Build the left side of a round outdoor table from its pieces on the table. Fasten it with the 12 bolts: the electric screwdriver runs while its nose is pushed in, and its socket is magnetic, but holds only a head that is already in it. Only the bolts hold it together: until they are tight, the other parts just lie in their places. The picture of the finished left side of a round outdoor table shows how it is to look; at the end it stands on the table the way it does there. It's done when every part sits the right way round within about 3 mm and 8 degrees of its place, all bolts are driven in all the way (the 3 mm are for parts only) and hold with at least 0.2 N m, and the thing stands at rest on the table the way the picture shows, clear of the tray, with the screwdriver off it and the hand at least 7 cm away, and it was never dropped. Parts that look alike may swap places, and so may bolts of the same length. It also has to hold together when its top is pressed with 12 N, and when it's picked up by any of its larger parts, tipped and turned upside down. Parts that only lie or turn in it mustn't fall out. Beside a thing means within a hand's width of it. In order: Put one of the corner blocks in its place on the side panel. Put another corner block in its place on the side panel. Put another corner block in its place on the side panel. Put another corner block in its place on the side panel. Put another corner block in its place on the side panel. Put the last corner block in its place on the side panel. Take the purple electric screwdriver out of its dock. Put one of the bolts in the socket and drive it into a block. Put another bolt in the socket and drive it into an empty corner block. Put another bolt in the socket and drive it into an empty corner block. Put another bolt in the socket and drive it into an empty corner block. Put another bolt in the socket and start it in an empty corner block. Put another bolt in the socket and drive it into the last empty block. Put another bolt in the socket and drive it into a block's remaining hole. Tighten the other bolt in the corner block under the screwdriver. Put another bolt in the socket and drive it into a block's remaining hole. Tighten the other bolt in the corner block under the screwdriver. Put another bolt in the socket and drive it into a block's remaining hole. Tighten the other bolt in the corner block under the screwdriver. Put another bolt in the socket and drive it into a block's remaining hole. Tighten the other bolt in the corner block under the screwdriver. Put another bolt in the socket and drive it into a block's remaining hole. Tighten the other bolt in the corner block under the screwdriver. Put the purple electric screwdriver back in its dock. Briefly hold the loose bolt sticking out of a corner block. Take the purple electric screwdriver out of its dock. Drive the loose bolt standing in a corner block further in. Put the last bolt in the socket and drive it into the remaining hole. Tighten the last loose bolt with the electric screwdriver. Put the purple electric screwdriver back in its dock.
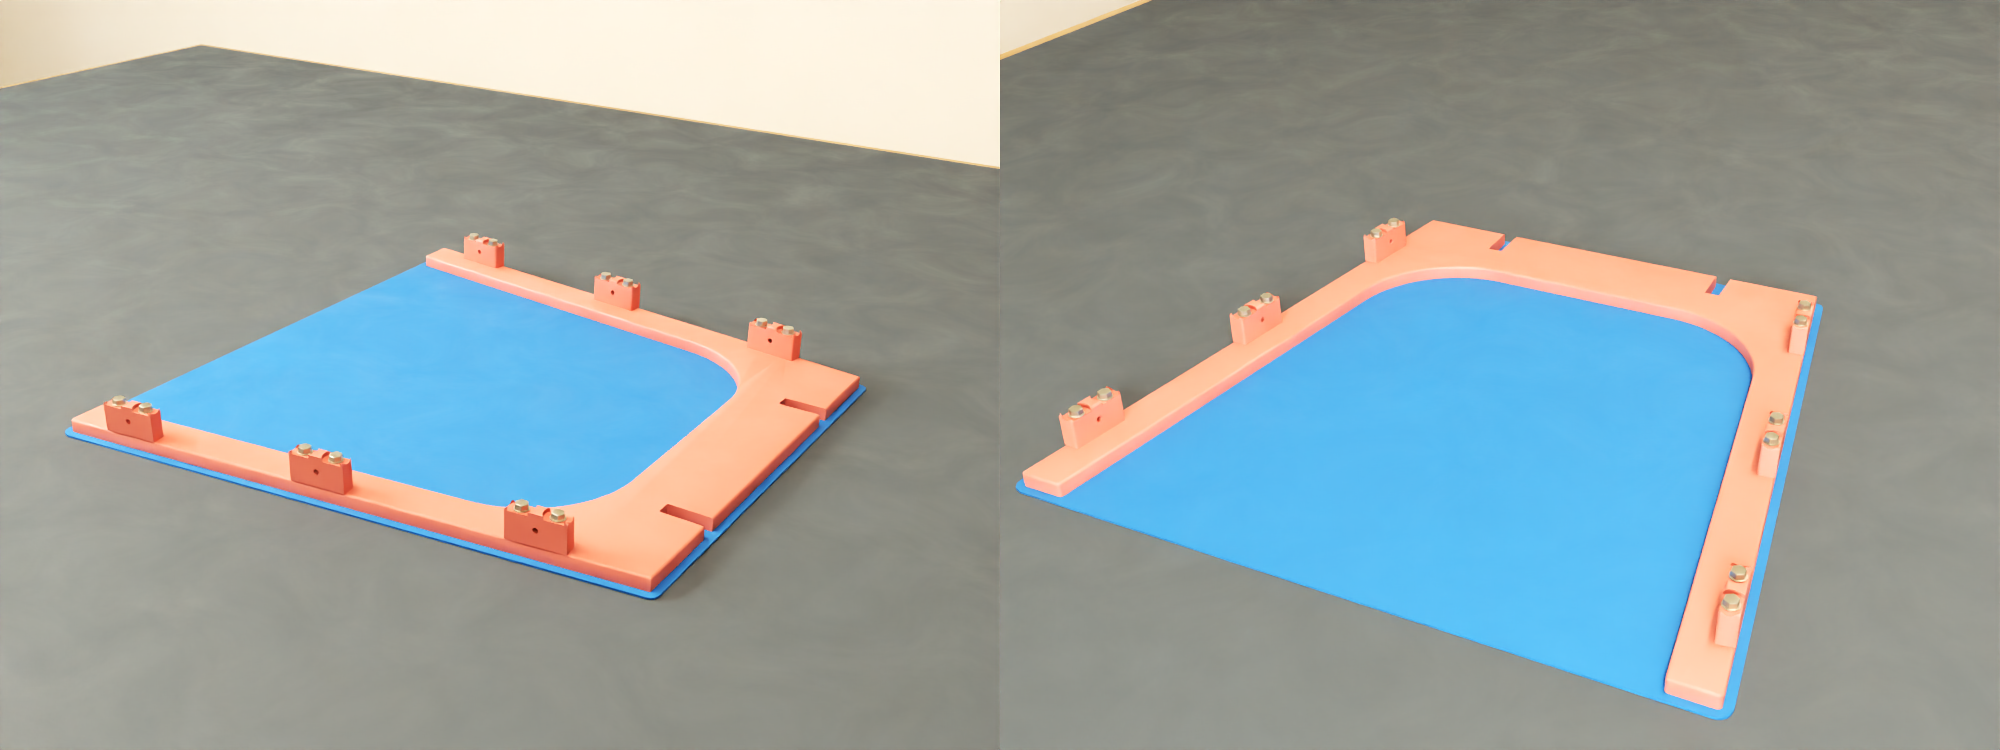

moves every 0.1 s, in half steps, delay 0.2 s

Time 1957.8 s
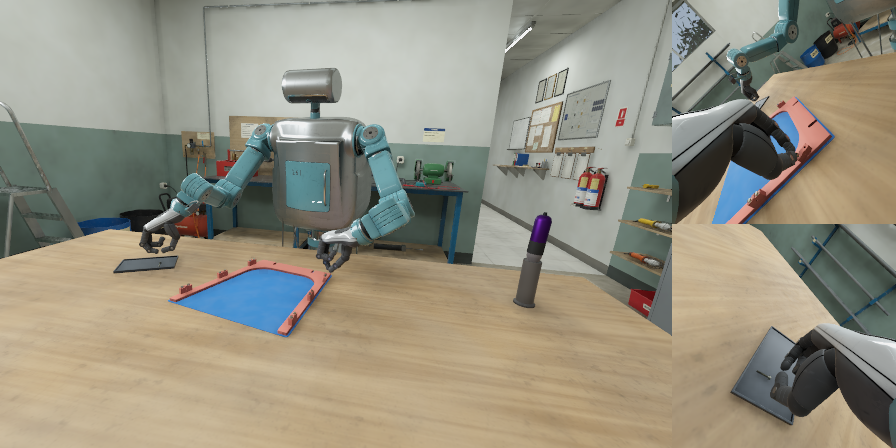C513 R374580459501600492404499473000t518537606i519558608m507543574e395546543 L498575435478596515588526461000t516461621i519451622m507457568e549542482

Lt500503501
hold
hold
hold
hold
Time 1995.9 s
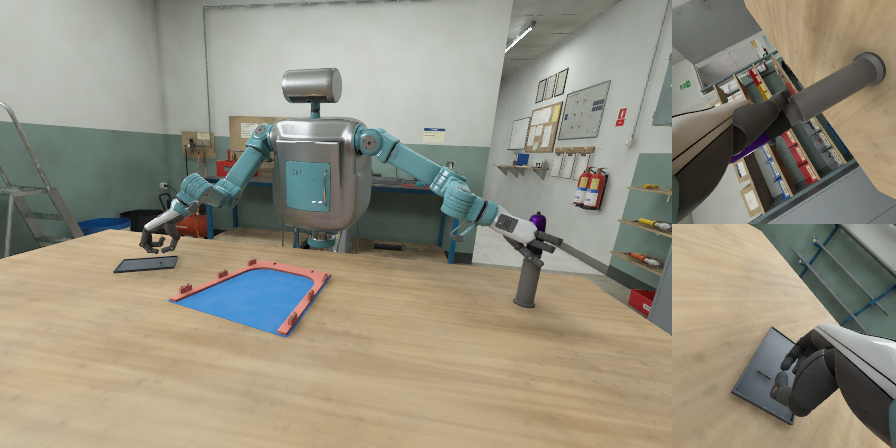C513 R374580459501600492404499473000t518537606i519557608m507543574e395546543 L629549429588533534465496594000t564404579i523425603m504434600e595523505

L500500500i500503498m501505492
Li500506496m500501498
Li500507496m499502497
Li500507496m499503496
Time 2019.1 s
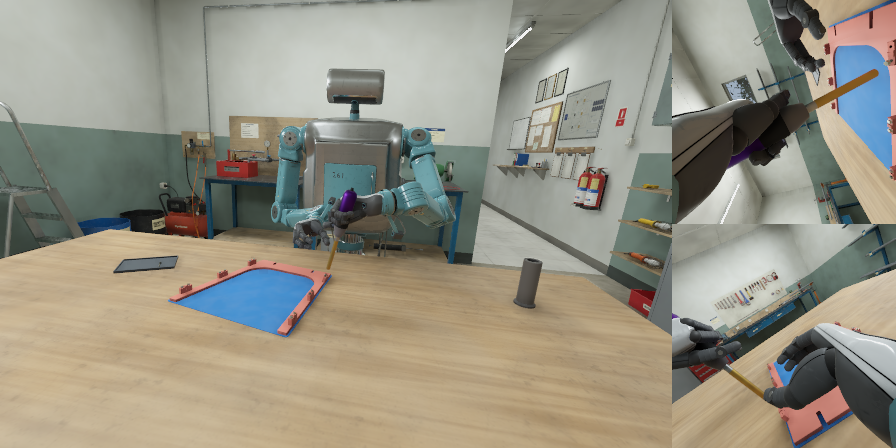C513 R490562450548525416415489448039t515520625i521574626m504574626e448566562 L498542418439535429580523444000t564404579i521467579m505471566e585546493

L500498500
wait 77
L499504503
L499510507
L497512508
L498508505
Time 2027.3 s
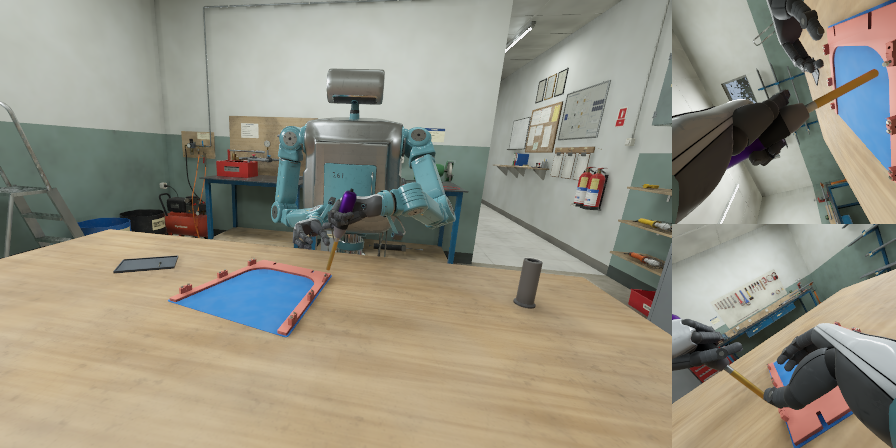C513 R490563450548525416415489448039t515520625i521574626m504574626e448566562 L498543419439535429580523444000t564404579i521467579m505471566e585547494

L499508503
L499506503
Lm500496492
L500500500501500497500
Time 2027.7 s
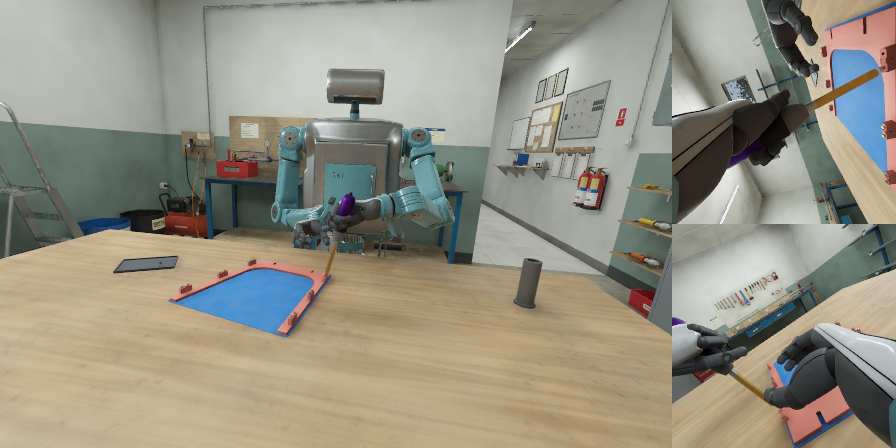C513 R490563450548525416415489448039t515520625i521574626m504574626e448566562 L498545420439535429580523444000t564404579i521467579m505471566e585548495

hold
hold
hold
hold
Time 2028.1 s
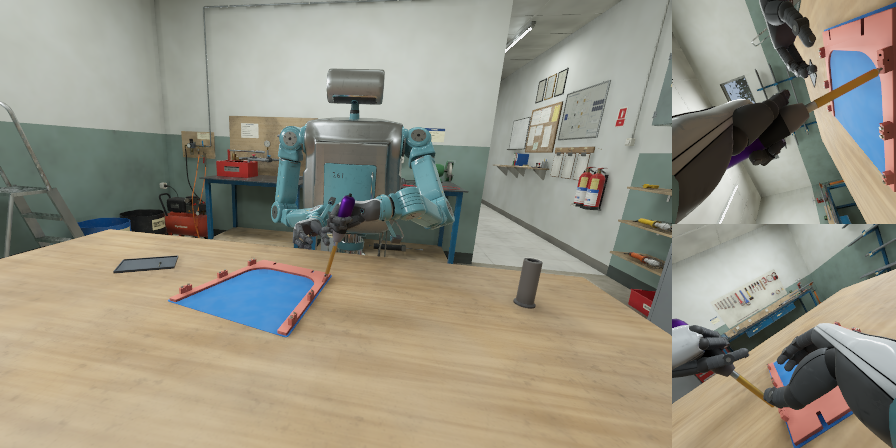C513 R490563450548525416415489448039t515520625i521574626m504574626e448566562 L498545420440536429580523444000t564404579i521467579m506471565e585547495

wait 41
L498498501
L496500502
L495500502
L496502500
hold
L498500501
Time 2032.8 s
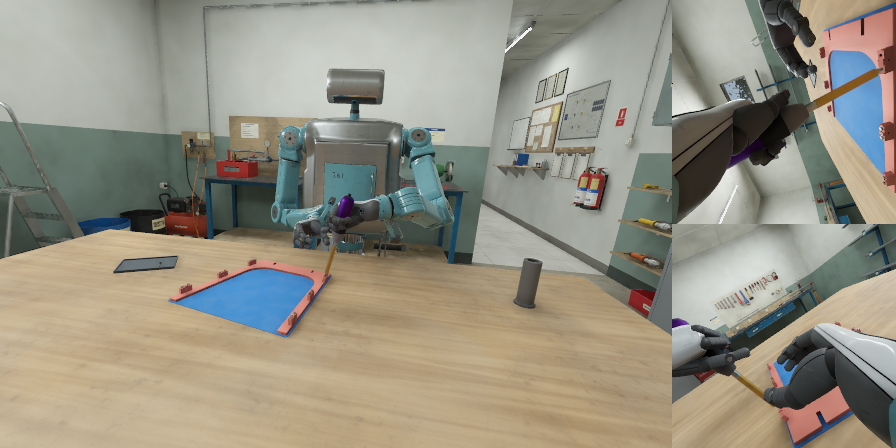C513 R490563450548525416415489448039t515520625i521574626m504574626e448566562 L497546420440536429580523444000t564404579i521467579m506471565e585547495

hold
L501502502
hold
L500502500
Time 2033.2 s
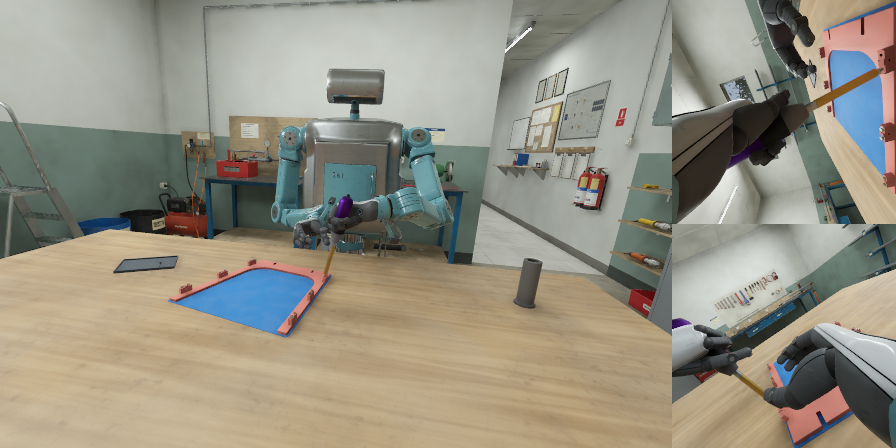C513 R490562450548525416415489448039t515520625i521574626m504574626e448566562 L497546420440536429580523444000t564404579i521467579m506471565e584548495

L498502501
L500498500i500500492
hold
hold
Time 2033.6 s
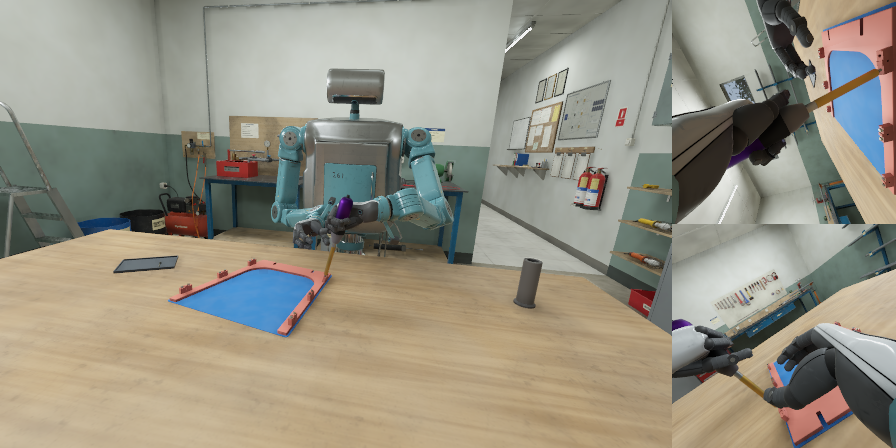C513 R490563450548525416415489448039t515520625i521574626m504574626e448566562 L497546420440536429580523444000t564404579i521467579m506471565e584548495

hold
hold
hold
hold
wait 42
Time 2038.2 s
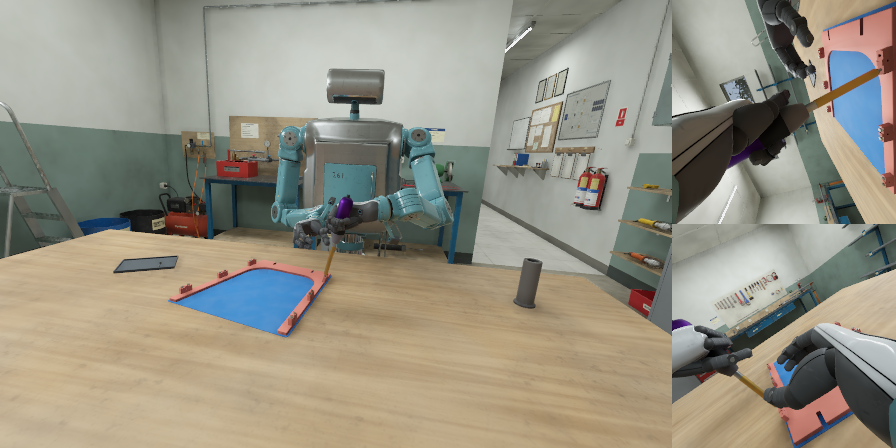C513 R490563450548525416415489448039t515520625i521574626m504574626e448566562 L497546420440536429580523444000t564404579i521467579m506471565e584548495

hold
L499500503
L497500503499508503500
L495500504497514503500
L495500504496516502500
L495500504498516501500
L493500503497516503500
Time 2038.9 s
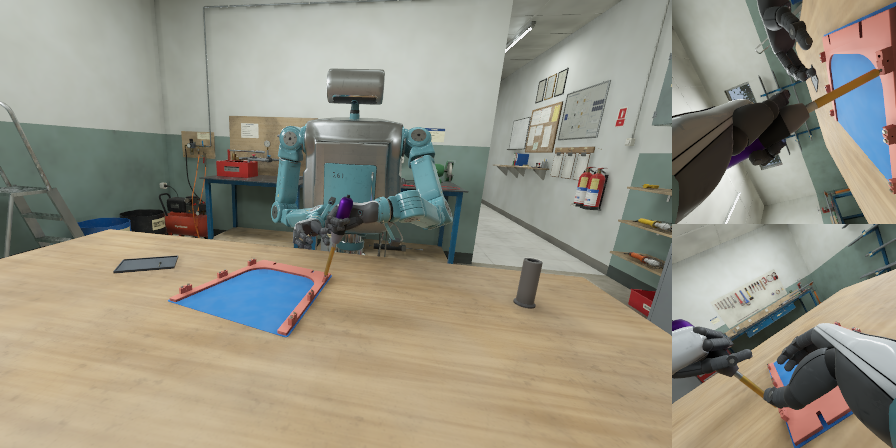C513 R490562450548525416415489448039t515520625i521574626m504574626e448566562 L496546421434533433575523437000t564404579i521467579m506471565e583547494

L495496504497516503500
L495498504496518502500
L495498504497518503500
L495500504499516503500
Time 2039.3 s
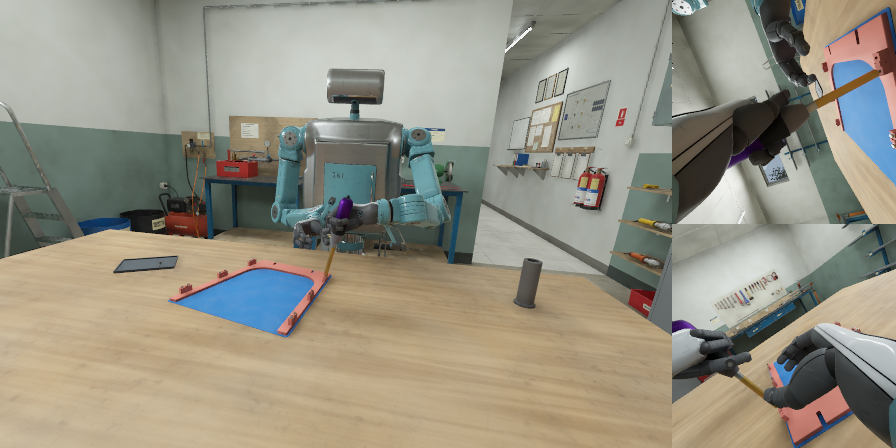C513 R490563450548525416415489448039t515520625i521574626m504574626e448566562 L494546422425530441565522428000t564404579i521467578m506471565e580545491

L495500504498516501500
L496500506496516502500i501500492
L496500506497516503500
L496500506497516503500
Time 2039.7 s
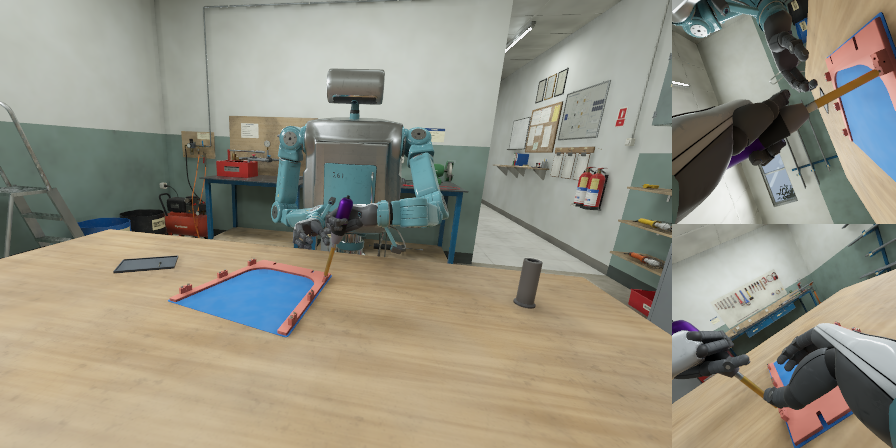C513 R490562450548525416415489448039t515520625i521574626m504574626e448566562 L493546423418527450555521419000t564404579i521467578m506471565e577541488

L495500504496518502500i500500492
L496500506496518502500
L496498506499514503500
L499498503499508503500
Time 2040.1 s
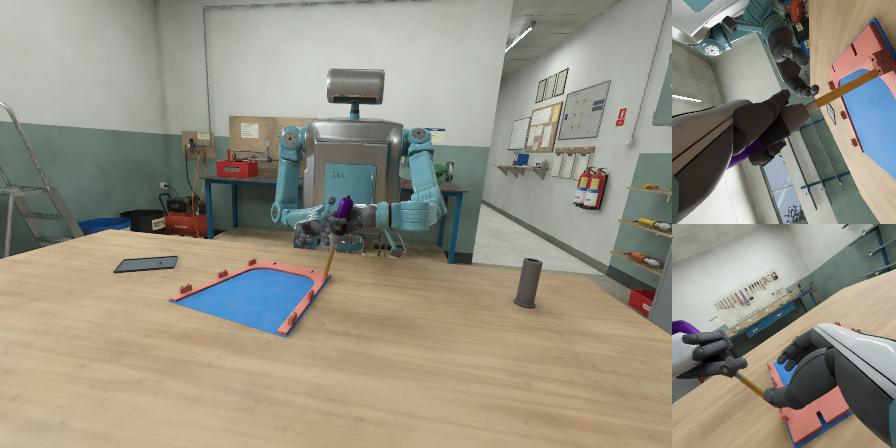C513 R490562450548525416415489448039t515520625i521574626m504574626e448566562 L492545425411524461544519412000t564404579i521468578m506472565e574537484

hold
hold
hold
Le477510508
hold
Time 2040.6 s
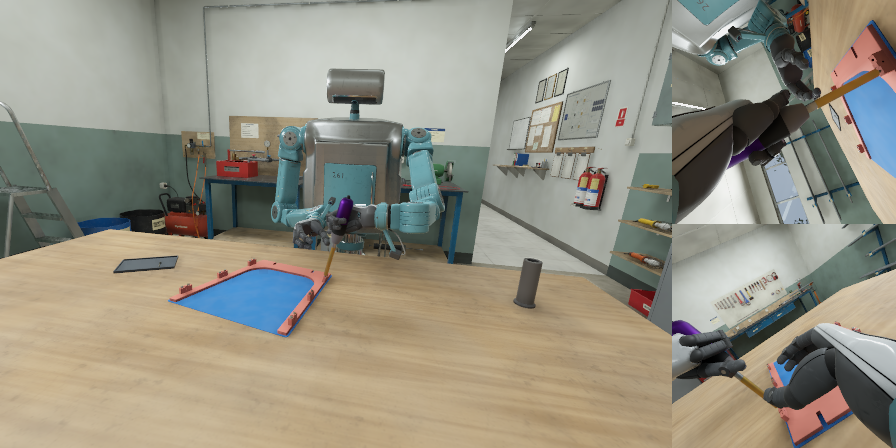C513 R490562450548525416415489448039t515520625i521574626m504574626e448566562 L492545425410523464540519411000t564404579i521468578m506472565e572536483

L498500501
hold
L500500500502500499500
hold
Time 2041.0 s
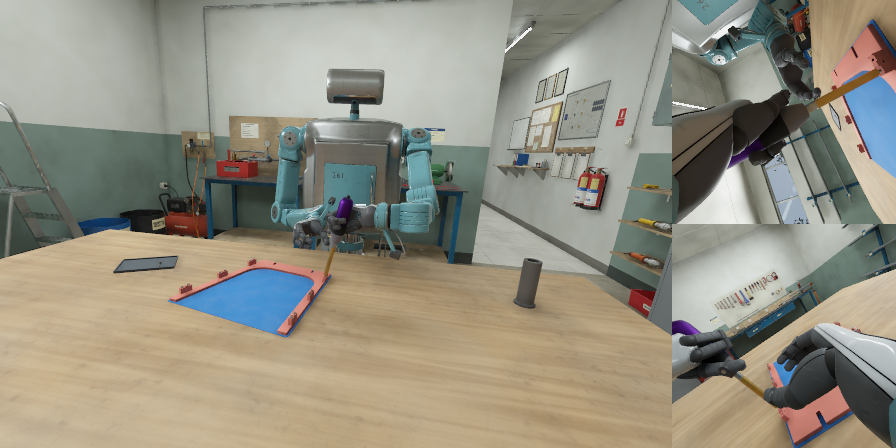C513 R490562450548525416415489448039t515520625i521574626m504574626e448566562 L492545425410523464541519411000t565404579i521468578m506472565e570537484

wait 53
Rt500502500i500499500m500499500
R503502497t500506499i500496499m500498499
R505504491t501510498i500494499m500497499
R510508487t501511498i500493499m500496499
